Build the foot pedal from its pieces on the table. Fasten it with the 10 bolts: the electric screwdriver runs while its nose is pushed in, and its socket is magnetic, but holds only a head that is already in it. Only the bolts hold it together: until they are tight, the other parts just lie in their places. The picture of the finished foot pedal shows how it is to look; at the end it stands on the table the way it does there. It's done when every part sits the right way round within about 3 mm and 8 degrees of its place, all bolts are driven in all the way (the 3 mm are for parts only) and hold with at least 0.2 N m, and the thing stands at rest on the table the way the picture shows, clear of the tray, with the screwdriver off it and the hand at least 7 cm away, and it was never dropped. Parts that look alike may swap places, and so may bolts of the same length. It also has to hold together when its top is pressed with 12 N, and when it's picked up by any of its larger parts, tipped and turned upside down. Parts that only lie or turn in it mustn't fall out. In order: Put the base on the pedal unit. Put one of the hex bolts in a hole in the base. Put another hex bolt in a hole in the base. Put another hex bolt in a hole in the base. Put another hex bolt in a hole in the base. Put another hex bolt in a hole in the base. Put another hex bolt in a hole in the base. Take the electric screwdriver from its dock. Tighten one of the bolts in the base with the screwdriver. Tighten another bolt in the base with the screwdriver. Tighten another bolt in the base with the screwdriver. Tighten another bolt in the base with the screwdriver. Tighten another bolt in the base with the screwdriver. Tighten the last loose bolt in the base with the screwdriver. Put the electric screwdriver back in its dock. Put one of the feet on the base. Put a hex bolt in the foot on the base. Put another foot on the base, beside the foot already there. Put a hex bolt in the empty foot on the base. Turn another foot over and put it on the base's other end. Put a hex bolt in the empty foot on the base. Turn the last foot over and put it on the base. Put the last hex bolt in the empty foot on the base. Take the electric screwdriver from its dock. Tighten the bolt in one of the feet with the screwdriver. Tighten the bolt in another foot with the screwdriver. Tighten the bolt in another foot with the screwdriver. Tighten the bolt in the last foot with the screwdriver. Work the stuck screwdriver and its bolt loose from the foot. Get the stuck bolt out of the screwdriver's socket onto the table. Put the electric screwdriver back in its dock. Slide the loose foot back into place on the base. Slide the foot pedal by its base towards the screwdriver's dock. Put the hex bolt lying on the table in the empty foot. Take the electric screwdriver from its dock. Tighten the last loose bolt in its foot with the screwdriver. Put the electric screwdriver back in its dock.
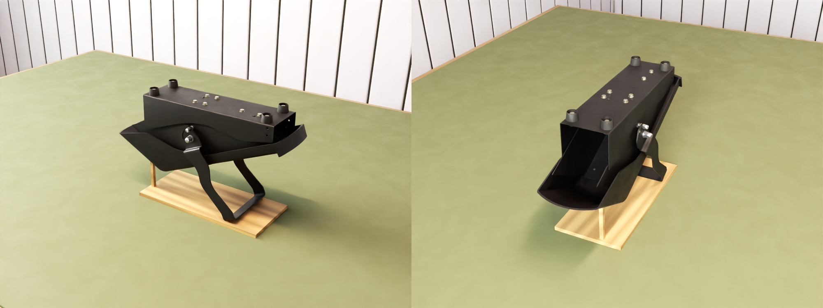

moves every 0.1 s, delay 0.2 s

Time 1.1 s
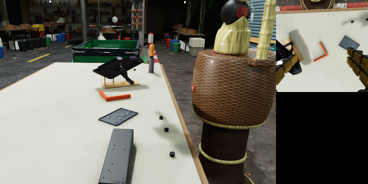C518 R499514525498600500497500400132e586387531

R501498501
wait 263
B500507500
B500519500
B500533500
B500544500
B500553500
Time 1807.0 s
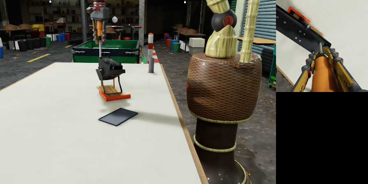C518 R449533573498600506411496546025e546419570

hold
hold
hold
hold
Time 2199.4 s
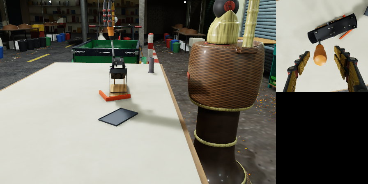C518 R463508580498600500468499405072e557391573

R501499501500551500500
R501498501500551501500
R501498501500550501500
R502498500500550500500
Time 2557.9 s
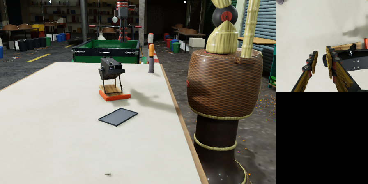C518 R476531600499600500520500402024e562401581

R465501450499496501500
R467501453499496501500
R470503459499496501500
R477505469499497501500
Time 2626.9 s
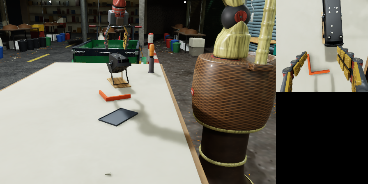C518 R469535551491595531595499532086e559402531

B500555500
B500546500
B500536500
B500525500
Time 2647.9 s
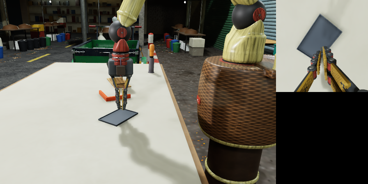C518 R481582465502600497600498503005e537422476

R500498560501529500500
R499499560501528500500
R499499561501528500500
R498500561501529500500
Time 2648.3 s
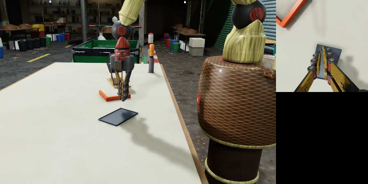C518 R481582490501600497593498463005e536421490

R500500558501528500500
R501501553501526500500
R501503544501521500500
R500505533501516500500
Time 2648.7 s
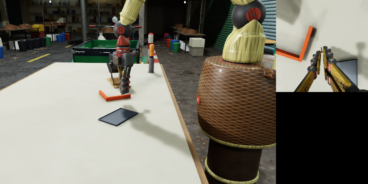C518 R482583514500600497572498430005e536422504

R500506519501509500500
R500505509501504501500
R500503503501501501500
hold
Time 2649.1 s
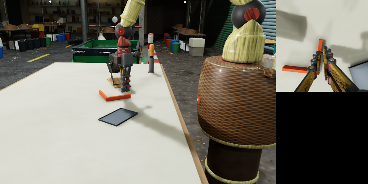C518 R482585526499600497557498418005e535424513

hold
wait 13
R501499500500501500500
R501502501500504500500
R501505501500507500500
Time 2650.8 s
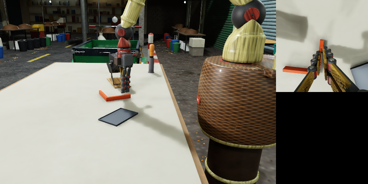C518 R482586526499600498556499417005e535425513

R501507502500509500500
R500507502500509500500
R500505501
R501503500
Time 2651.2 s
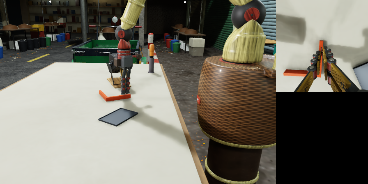C518 R482588527499600498550499413005e534426514

R502501499
hold
hold
hold
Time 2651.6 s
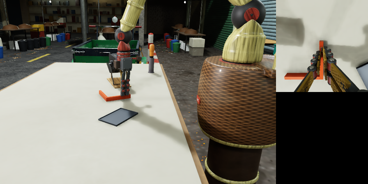C518 R482590527499600498545499411005e533428514

hold
R501499500500501500500
hold
hold
hold
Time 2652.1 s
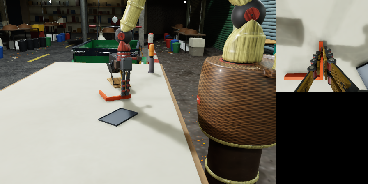C518 R482590527499600498545499411005e533428514

hold
hold
R501499500500500500514
R501499500500500500505
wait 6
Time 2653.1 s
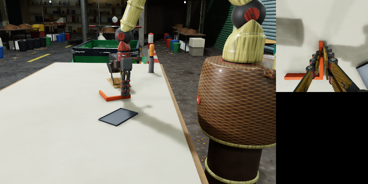C518 R482590527499600498545499411011e533428514

hold
hold
hold
hold
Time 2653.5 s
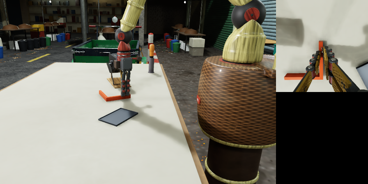C518 R482590527499600498545499411011e533428514

hold
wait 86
R500498500
R500498500499500500489
hold
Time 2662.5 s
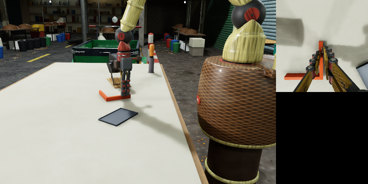C518 R482590527499600498545499411011e533428514

hold
hold
hold
hold
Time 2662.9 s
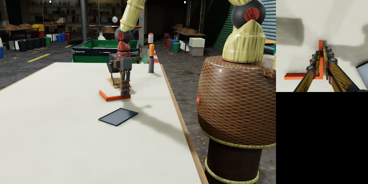C518 R482590527499600497545498411007e533428514

hold
hold
hold
hold
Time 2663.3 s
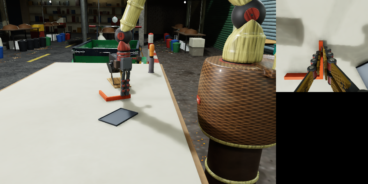C518 R482590527499600497545498411006e533428514

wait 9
R501498501
R501497501
hold
hold
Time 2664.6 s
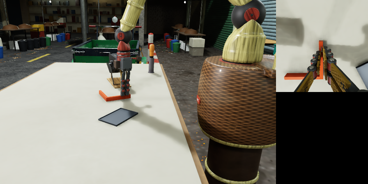C518 R482590527499600497545498411006e533428514

hold
R501499500
R501500501
hold
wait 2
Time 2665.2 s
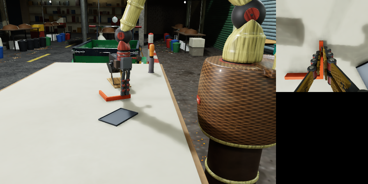C518 R482590527499600497545498411006e533428514

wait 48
R501499500
hold
hold
hold
hold
hold
hold
hold
hold
R501499500500500500514
R501499500500500500505
hold
hold
hold
hold
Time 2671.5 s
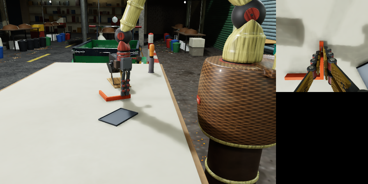C518 R482590527499600497545498411010e533428514

hold
hold
hold
hold
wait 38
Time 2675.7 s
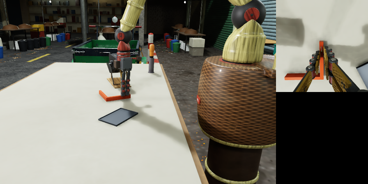C518 R482590527499600497545498411011e533428514

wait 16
R501499500500500500489
hold
hold
hold
hold
hold
hold
hold
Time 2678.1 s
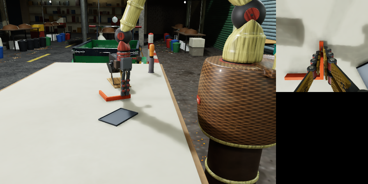C518 R482590527499600497545498411007e532428514

hold
hold
hold
hold
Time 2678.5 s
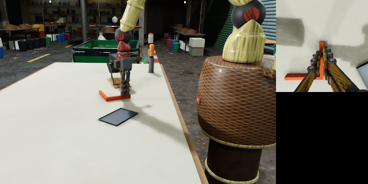C518 R482590527499600497545498411006e532428514

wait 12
R501498500
R501497500
hold
hold
hold
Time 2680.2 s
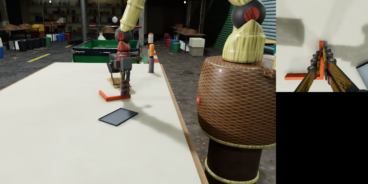C518 R482590527499600497545498411006e533428514

R501499500
hold
hold
R501499500
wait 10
R502497499
hold
hold
hold
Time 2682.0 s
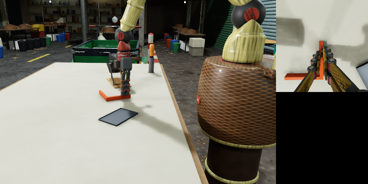C518 R482590527499600497545498411006e533428514

hold
R500500500
R501500500
hold
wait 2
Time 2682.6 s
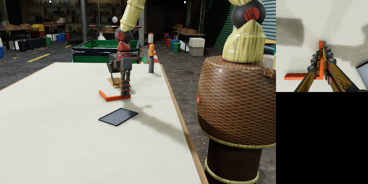C518 R482590527499600497545498411006e533428514

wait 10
R501498501
hold
R500497501
hold
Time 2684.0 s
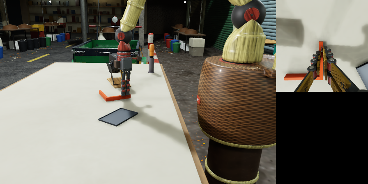C518 R482590527499600497545498411006e533428514

R500498500
R501500500
hold
hold
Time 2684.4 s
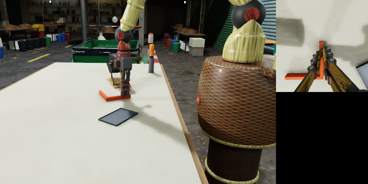C518 R482590527499600497545498411006e533428514

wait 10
R501499500500500501514
R501499500500500501505
hold
hold
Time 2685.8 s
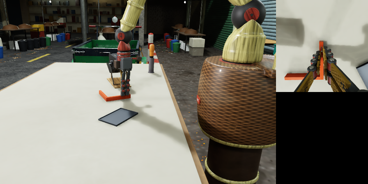C518 R482590527498600497545498411006e533428514

hold
hold
hold
hold
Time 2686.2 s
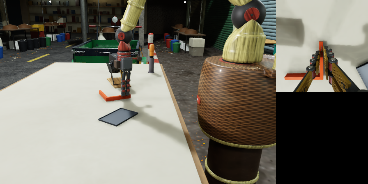C518 R482590527498600497545498411011e533428514

hold
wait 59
R501497500501500499500
R501494500501499498505
R501492500503498495500
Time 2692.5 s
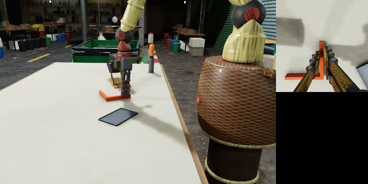C518 R482590527498600497545498411011e533428514

R502492500505498490500
R502493500508497484500
R502495501511495480505
R503496501513494478500
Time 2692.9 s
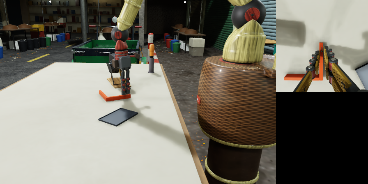C518 R483588527508600502547498412012e532428512

R503497501515494477497
R502497500515495477500
R502498499516496477500
R501499499516498477506
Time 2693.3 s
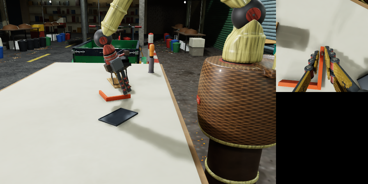C518 R483586528536591521553499415016e522437505

R500501499516499477500
R499501499515499477500
R499502499515499477515
R500502499515500478500
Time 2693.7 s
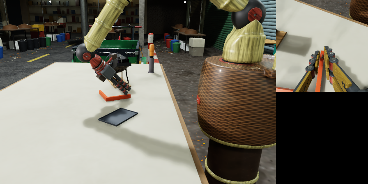C518 R483586527561569539554499416012e511456498

R500503499515500478500
R500503499514500481500
R501504499511499484503
R501502500507499489492
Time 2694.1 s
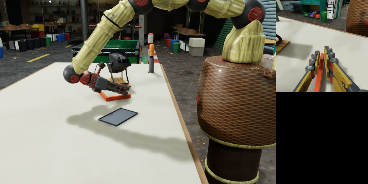C518 R482587527578539549554499416016e503482492

hold
hold
R502498500
hold
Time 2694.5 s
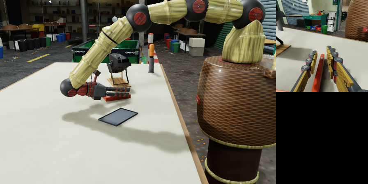C518 R482588526581525552554500416027e502499491

hold
hold
hold
hold
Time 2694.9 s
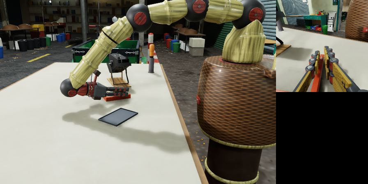C518 R482588526581525553554500416013e502499490

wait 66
R502499501
R502501501
R502503502
R502503502
R502502502
R501502501
